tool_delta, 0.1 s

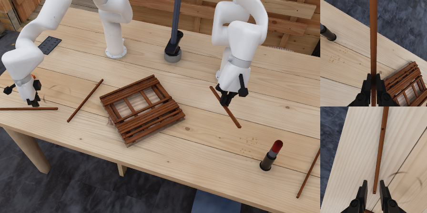R -601 1038 866, 0 100 0, -11 0 99, 26. L 249 858 716, -22 90 -37, -96 -27 -9, 10. Camera 1122, -1 78 62, 100 1 0

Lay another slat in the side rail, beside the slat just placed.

R550509509500501505500 L483539516496504504490
